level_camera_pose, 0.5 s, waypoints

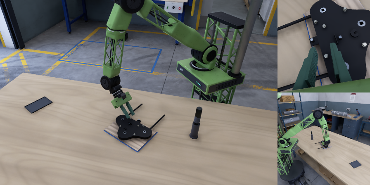R -41 871 966, 51 70 -51, -71 0 -71, 27. Base. Camera 923, 0 59 81, 100 0 0
R490718491551570449429500429027 B500500500

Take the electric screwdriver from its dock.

R489713493512599488429500429027
